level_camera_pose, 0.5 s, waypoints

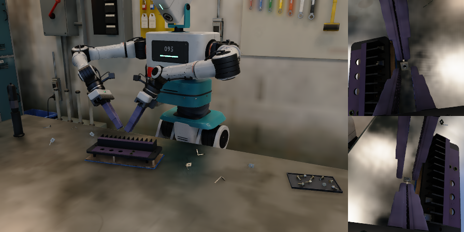R -228 406 1183, 53 79 -31, -20 -24 -95, 1. L -186 415 1172, -52 85 -11, 18 23 96, 20. Base. Camera 495, 0 29 96, 100 0 0
R443602546553579469480476405001 L453604543448585489518523596020 B500500500

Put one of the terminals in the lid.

R443602546552579469480476405000 L453604543448585489518523596000 B499500500
